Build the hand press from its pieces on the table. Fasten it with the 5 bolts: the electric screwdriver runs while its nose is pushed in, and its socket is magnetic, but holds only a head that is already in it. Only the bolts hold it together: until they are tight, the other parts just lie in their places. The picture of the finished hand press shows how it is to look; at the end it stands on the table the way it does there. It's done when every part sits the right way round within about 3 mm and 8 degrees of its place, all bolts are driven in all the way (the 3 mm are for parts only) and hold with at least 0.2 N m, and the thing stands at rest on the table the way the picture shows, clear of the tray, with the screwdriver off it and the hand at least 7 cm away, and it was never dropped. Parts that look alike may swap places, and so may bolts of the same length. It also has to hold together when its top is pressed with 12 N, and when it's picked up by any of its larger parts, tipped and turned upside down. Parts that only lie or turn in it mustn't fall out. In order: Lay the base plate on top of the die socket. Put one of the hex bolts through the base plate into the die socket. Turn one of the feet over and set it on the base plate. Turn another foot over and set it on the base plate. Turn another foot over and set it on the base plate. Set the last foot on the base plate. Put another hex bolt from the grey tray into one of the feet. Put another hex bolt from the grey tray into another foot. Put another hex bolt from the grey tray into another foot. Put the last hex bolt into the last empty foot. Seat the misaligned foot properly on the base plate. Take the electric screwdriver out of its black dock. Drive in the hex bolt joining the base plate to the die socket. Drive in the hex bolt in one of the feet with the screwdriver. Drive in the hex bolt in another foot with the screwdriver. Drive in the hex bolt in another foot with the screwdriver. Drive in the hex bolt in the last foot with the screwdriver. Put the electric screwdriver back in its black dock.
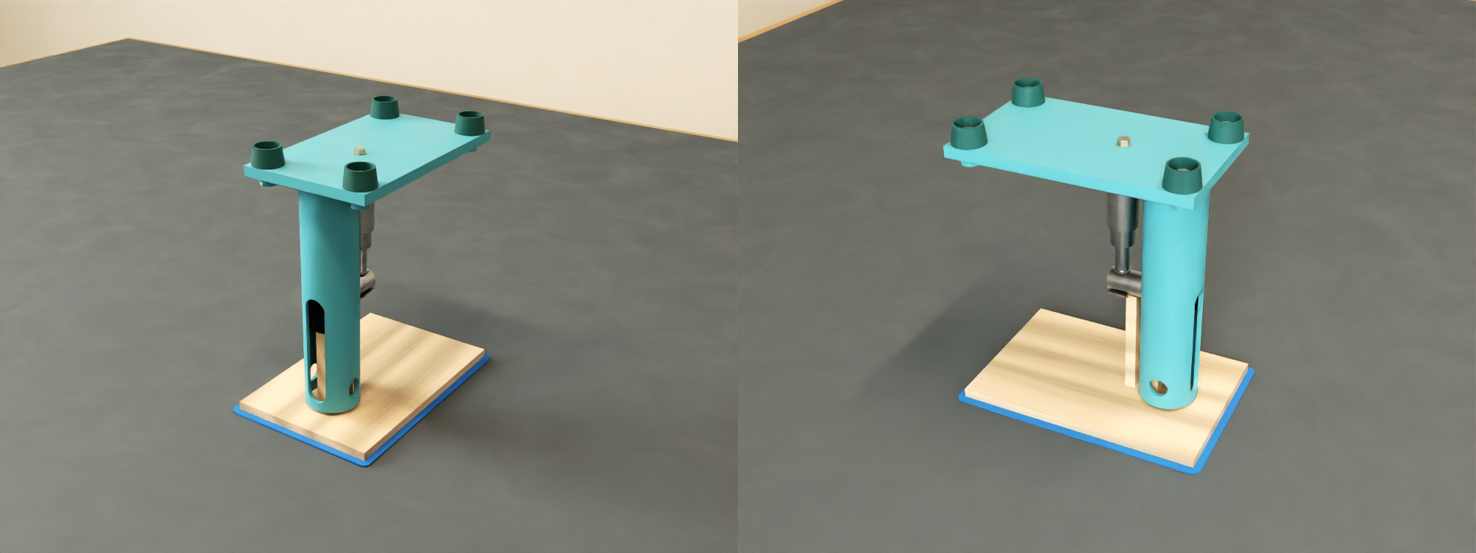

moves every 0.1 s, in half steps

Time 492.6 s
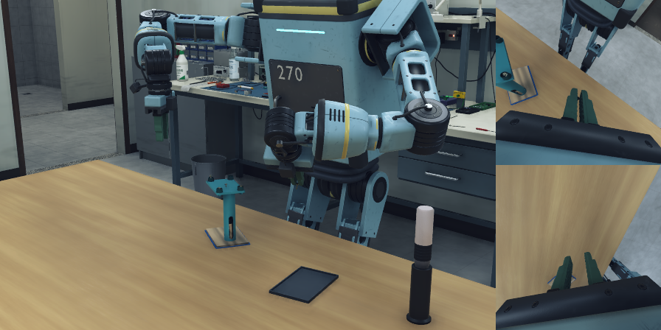C516 R438609707500600500526500597024e426535780 L529618633519573566596499473006e596578599

L490476553524450495500e552506505
L490476553524450498500
L489478554524450501500
L489480554525450504500
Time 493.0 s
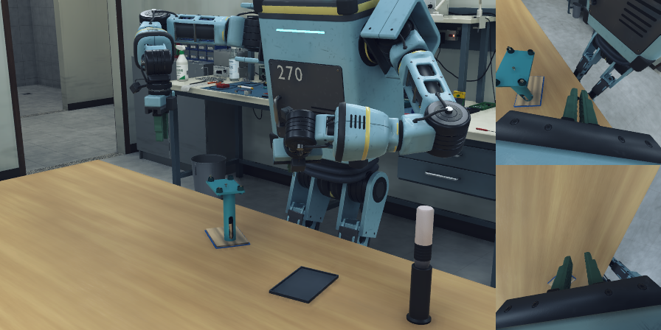C516 R438609707500600500526500597024e426535780 L527612645493560580600498510006e608580601

L487480553524450505500
L484482553522448507500
L482482557523448510500
L480484558521448511500
